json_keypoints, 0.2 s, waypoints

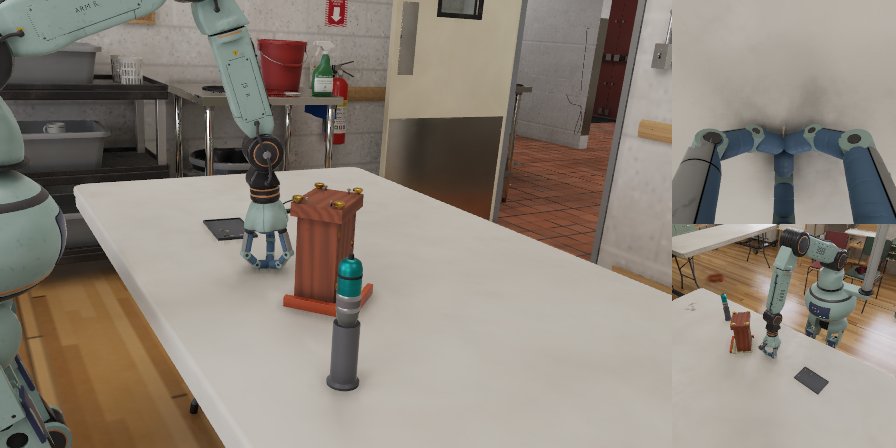R 498 -64 0, 9 0 -100, -51 -86 -5, 1, tips 0 -8 132, 7 4 132, -7 4 131. Base. Camera -50 -1214 494, 50 81 -29, 86 -51 6
{"arm": {"points": [487.4, -64.6, 119.6, 503.4, -55.4, 0.6, 492.9, -73.0, -0.4], "thumb": [0.0, -8.4, 131.9], "index": [7.2, 4.2, 132.1], "middle": [-7.1, 4.0, 131.5]}, "base": [0.0, 0.0, 0.000]}

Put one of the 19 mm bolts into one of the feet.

{"arm": {"points": [487.5, -64.6, 119.8, 503.4, -55.5, 0.8, 493.1, -72.7, -0.2], "thumb": [0.0, -4.4, 129.8], "index": [1.2, 0.5, 128.0], "middle": [-1.1, 0.2, 127.4]}, "base": [0.0, 0.1, 0.000]}
